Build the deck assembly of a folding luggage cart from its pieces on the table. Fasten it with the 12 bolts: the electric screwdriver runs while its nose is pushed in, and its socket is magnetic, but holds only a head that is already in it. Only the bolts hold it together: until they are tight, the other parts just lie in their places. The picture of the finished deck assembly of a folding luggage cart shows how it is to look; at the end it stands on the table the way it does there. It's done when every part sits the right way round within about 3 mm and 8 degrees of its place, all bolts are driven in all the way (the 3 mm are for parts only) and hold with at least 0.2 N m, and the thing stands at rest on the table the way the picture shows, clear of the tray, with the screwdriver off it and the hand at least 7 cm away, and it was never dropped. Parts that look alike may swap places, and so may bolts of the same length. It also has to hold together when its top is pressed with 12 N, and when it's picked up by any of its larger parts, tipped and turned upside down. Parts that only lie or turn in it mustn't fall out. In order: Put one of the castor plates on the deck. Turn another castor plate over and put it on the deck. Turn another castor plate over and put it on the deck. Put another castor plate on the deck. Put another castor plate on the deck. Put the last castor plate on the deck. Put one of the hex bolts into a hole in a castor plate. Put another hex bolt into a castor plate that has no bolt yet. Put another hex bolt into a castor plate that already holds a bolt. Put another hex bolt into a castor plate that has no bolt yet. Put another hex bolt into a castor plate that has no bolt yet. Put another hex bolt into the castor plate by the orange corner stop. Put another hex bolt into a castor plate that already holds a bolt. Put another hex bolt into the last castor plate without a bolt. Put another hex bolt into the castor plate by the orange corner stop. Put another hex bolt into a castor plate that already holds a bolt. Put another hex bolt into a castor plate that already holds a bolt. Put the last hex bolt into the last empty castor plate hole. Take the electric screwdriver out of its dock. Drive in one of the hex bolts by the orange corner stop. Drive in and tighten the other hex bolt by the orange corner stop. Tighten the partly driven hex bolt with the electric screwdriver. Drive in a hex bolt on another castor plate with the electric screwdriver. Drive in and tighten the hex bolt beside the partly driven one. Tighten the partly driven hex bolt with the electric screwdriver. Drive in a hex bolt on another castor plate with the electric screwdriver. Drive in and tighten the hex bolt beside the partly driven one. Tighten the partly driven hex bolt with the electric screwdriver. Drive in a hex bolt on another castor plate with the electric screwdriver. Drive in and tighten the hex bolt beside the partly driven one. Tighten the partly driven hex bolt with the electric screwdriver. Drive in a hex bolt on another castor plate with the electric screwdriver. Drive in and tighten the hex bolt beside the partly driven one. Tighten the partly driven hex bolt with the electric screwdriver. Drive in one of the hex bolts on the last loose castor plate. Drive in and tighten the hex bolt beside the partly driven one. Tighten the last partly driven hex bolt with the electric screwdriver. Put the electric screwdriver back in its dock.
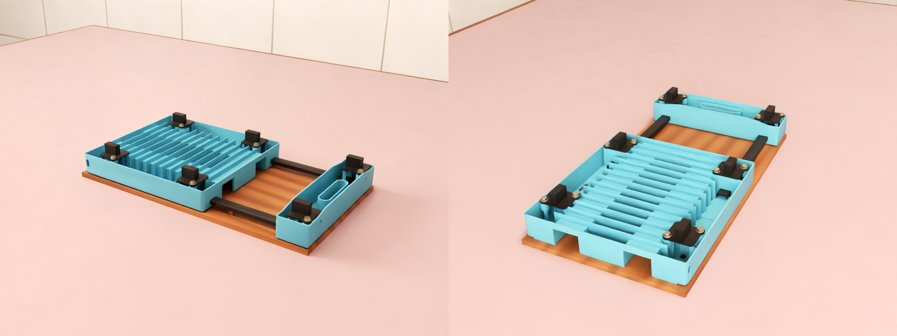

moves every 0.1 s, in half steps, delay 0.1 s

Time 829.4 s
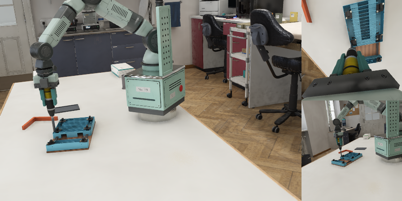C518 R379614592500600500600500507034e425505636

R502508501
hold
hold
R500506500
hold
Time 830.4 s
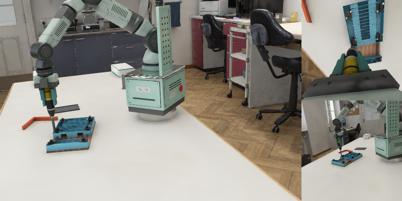C518 R379614592500600501600500507034e425505635

R500498500
hold
hold
hold
hold
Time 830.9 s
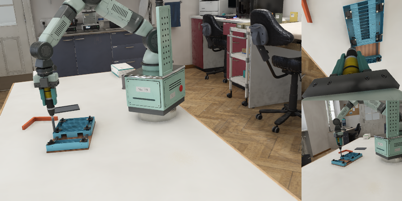C518 R379613592500600500600500507034e425504636

Re494502509
hold
hold
hold
hold
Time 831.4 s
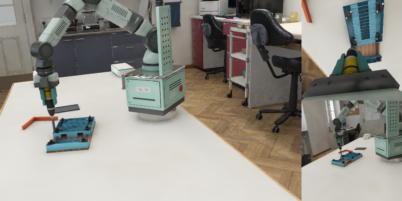C518 R379613592500600500600500507034e425504637

hold
hold
hold
hold
hold
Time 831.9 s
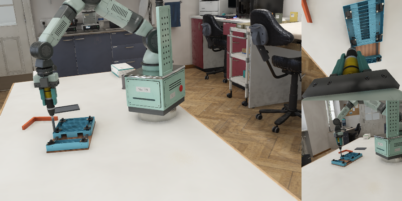C518 R379613592500600500600500507034e425504637

hold
hold
hold
hold
hold
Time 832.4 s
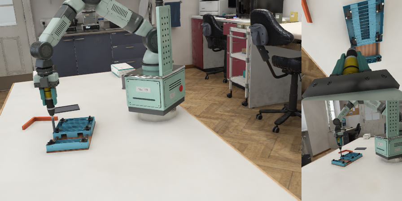C518 R379613592500600500600500507034e425504637

hold
hold
hold
hold
hold
hold
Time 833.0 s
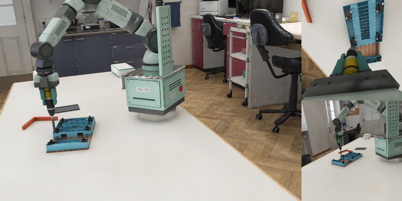C518 R379613592500600500600500507034e425504637

hold
hold
hold
hold
hold
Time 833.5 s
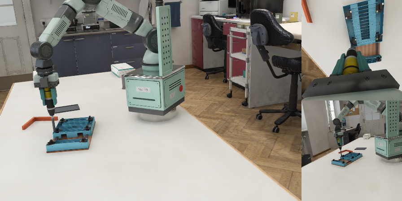C518 R379613592500600500600500507034e425504637

hold
hold
hold
hold
hold
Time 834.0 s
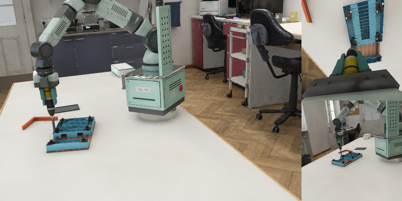C518 R379613592500600500600500507034e425504637

hold
hold
hold
hold
hold
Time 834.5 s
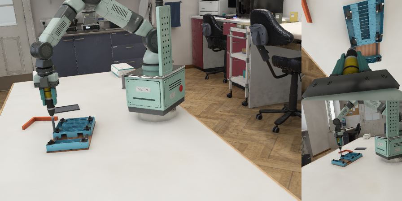C518 R379613592500600500600500507034e425504637

hold
hold
hold
hold
hold
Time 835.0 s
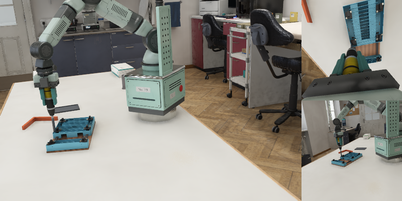C518 R379613592500600500600500507034e425504637

hold
hold
hold
hold
hold
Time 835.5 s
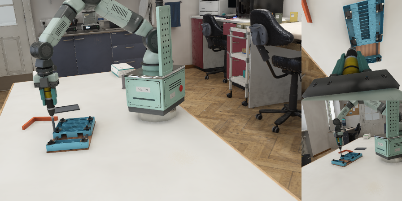C518 R379613592500600500600500507034e425504637

hold
hold
R504500500501500503500
R508500497502500505500
R514502493504500510500
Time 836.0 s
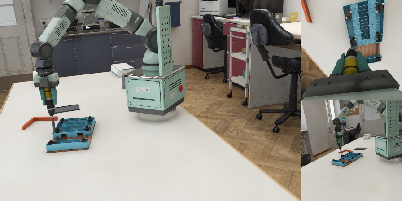C518 R379613592499600501600501507034e425504636

R519502490506500513500
R522502489507500516500
R522504489507500516500
R522504489507500516500
R520506489507500514500
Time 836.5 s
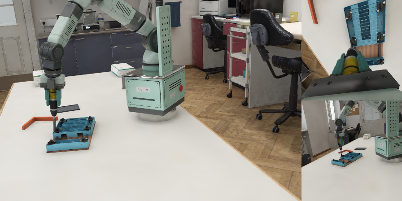C518 R383613589485599507599515507034e433499628

R522506489507500514500
R522506489507500516500
R521508491507500516500
R522508489507500516500
R519508490507500514500
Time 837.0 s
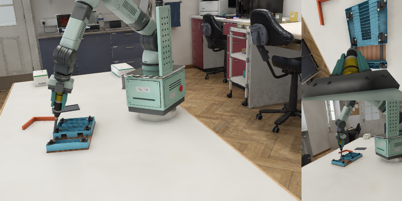C518 R389615587469594515595530509034e443496614

R519508490507500514500
R518504492506500513500
R518500492506500513500
R510490496
R506480500
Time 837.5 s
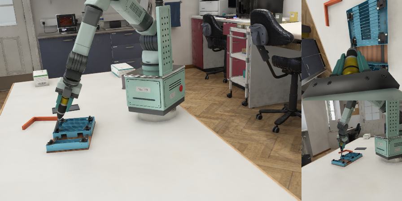C518 R393616585456587521590543511034e453497603

R500474506498500495500
R494474510496502490500
R486476514492502484500
R482482517488502476500
R477486519485500472500
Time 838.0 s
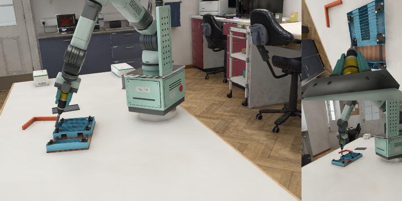C518 R393611586462590519592537509034e451493610

R477488519485500472500
R477490519487500473500
R477492521486500471500
R480496518487498473500
R482498517488498476500
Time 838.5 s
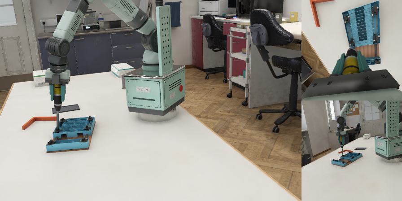C518 R387608591486599507599513506034e437494629

R491500511492498482500
R495500507496500490500
R500502500497500497500
hold
hold
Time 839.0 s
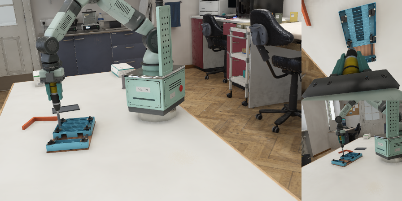C518 R385609594500600500600500506034e430498638

hold
Re494502509
hold
R499498502
hold
hold
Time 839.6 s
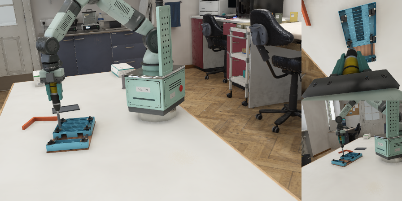C518 R385609594500600500600500506034e429498639

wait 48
R500502506
R498508510
R497510514
R497508512
R497504507
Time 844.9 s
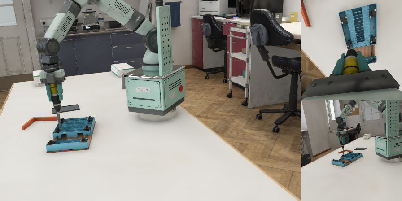C518 R384610596500600500600500506034e429499640

R499504502
R500502500
R500502500
R500502500
R500502500
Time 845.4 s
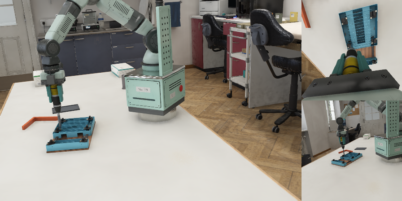C518 R384612597500600500600500506034e428499640

R500502500
R500504500
hold
R500506500
R500510500
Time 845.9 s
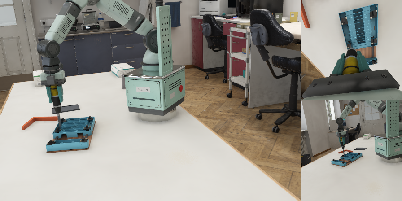C518 R384612597500600500600500506034e428500640

R500512500
hold
hold
hold
hold
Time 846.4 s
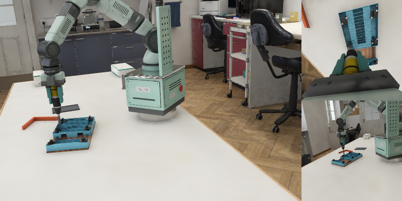C518 R384613597500600500600500506034e428500639

R500506500
hold
hold
hold
hold
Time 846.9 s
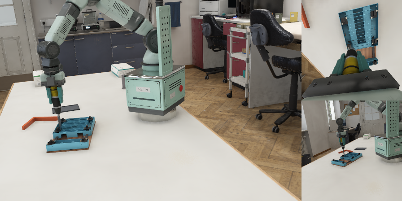C518 R384613597500600500600500506034e427500639

R500506500
hold
hold
R502506501
hold
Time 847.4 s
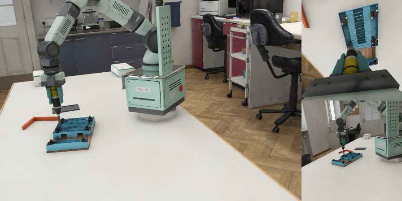C518 R384613597500600500600500506034e427500639

R500506500
R500506500
hold
hold
hold
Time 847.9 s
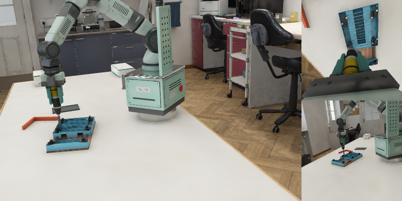C518 R384613597500600500600500506034e427500640

hold
hold
hold
R500502500
R500500500
